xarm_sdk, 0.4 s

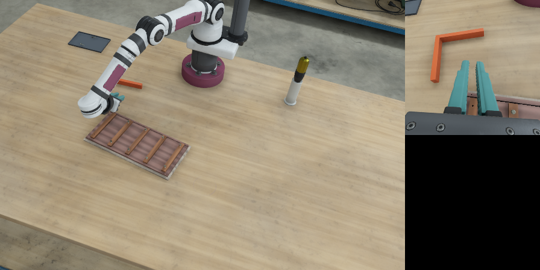R 314 -209 829, -81 -7 -58, 5 98 -19, 11. Camera 1196 291 1781, -65 -14 -75, -31 95 9
arm.set_servo_cartesian([314.3, -209.2, 829.0, -161.4, -52.3, 162.3])
arm.set_gripper_position(117)

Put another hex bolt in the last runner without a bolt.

arm.set_servo_cartesian([263.0, -256.9, 836.8, -163.5, -43.4, 133.4])
